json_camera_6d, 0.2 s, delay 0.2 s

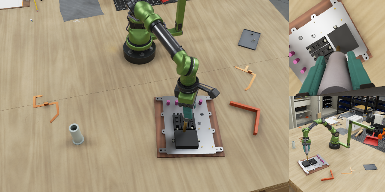R 164 52 1002, 16 65 74, -34 74 -58, 38. Camera 1033, 0 -61 -79
{"arm": {"position": [0.164, 0.052, 1.002], "rotation": [0.929, 0.160, -0.335, -0.337, 0.743, -0.578], "gripper": 0.038}}

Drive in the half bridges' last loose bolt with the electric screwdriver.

{"arm": {"position": [0.203, 0.033, 1.022], "rotation": [0.928, 0.160, -0.337, -0.338, 0.744, -0.576], "gripper": 0.028}}
